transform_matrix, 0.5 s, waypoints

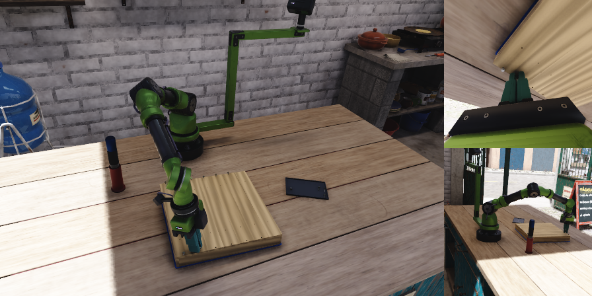R 543 -131 62, 14 15 -98, -74 68 0, 6. Camera 1088 -319 751, -76 35 -55, 39 92 5
matrix: -0.662 -0.737 0.137 0.543 -0.722 0.676 0.148 -0.131 -0.202 -0.001 -0.979 0.062; gripper: 0.006

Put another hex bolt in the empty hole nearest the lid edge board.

matrix: -0.662 -0.737 0.137 0.542 -0.722 0.676 0.148 -0.130 -0.202 -0.001 -0.979 0.059; gripper: 0.000
